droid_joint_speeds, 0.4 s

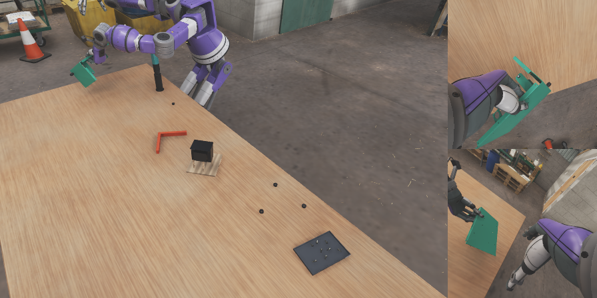R joints 119 53 -42 118 -104 113 -128, 471 -220 384, 0 0 -100, 100 0 0, 96, tips 15 -12 123, 21 106 124, 4 106 125, -13 107 122. L joints 112 32 -75 86 96 -63 157, 614 -27 228, 28 -93 -24, 7 -23 97, 0, tips 17 -44 124, 21 -54 125, 2 -52 125, -12 -48 120. Torso joints 368. Base. Camera 950 1562 845, -46 -60 -65, -79 61 0

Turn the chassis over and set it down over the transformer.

[0.02, -0.01, 0.00, -0.01, 0.01, 0.01, 0.00, 0.00, 0.000, 0.000, 0.000, 0.000, 0.000, 0.000, 0.000, 0.000, 0.000, 0.000, 0.000, 0.000, -0.29, 0.19, 0.20, 0.15, 0.22, 0.50, -0.30, 1.00, -0.002, 0.001, 0.000, 0.000, 0.000, 0.000, 0.000, 0.000, 0.000, -0.002, 0.000, 0.003, -0.006, 0.000, 0.000, 0.000]
